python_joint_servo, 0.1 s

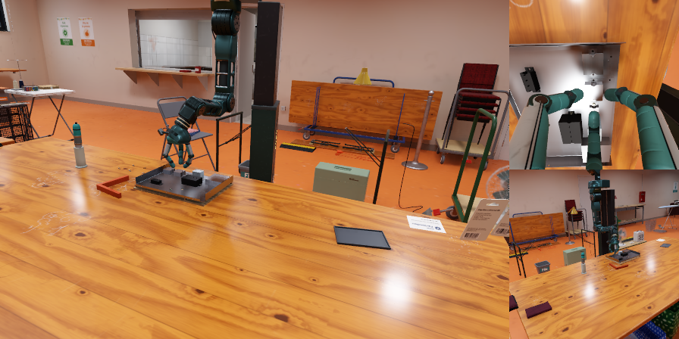R joints -78 -5 105 -24 -68 -144, 194 309 66, 2 -2 -100, -72 -69 0, 38, tips 0 -28 152, 24 14 151, -23 13 151. Torso joints 753. Base. Camera -261 1491 494, 11 -93 -34, -99 -14 5
arm.servo_j([-1.354, -0.081, 1.831, -0.417, -1.184, -2.512])
arm.gripper.move(0.038)
arm.move_thumb(0.000, -0.028, 0.152)
arm.move_index(0.024, 0.014, 0.151)
arm.move_middle(-0.023, 0.013, 0.151)
torso.move(0.753)
base.move(0.000, 0.000, 0.000)

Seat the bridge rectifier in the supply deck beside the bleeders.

arm.servo_j([-1.360, -0.077, 1.872, -0.413, -1.230, -2.526])
arm.gripper.move(0.042)
arm.move_thumb(0.000, -0.030, 0.153)
arm.move_index(0.025, 0.014, 0.152)
arm.move_middle(-0.026, 0.014, 0.152)
